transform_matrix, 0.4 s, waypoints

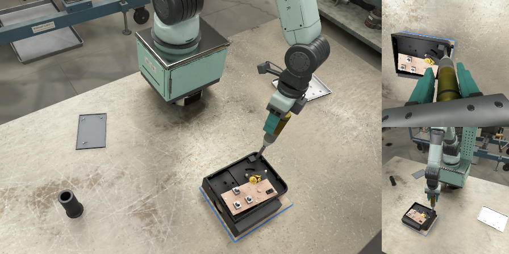R 428 7 233, 3 -5 -100, -26 96 -6, 42. Camera 662 -489 829, -46 40 -80, 57 82 8
matrix: -0.964 -0.264 0.034 0.428 -0.265 0.963 -0.052 0.007 -0.019 -0.059 -0.998 0.233; gripper: 0.042

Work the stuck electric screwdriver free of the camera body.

matrix: -0.964 -0.266 -0.007 0.438 -0.264 0.960 -0.094 0.012 0.032 -0.089 -0.996 0.220
